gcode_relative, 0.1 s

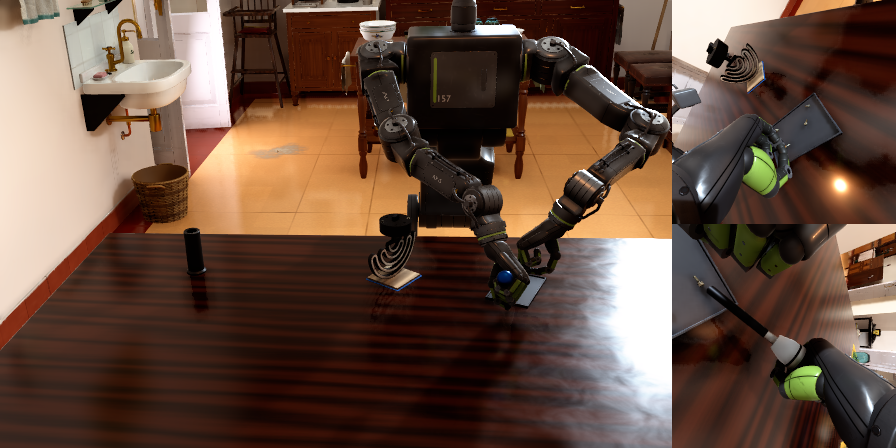R 657 51 55, 39 -35 -85, 30 92 -25, 0, tips 35 63 103, 20 37 69, 5 35 69, -9 31 65, -22 30 63. L 499 155 50, 20 8 -98, 29 95 14, 0, tips 17 -42 106, 19 -51 108, 7 -45 64, -10 -43 57, -22 -41 51. Base. Camera 1986 -103 828, -91 -11 -40, -11 99 -4

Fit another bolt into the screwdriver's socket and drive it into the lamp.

T1 G91 G1 X2.4 Y-0.9 Z-1.3 A-0.1 B0.1 C-0.4 S0.0
T2 G91 G1 X1.8 Y0.0 Z-1.6 A0.0 B-0.1 C-0.2 S0.0
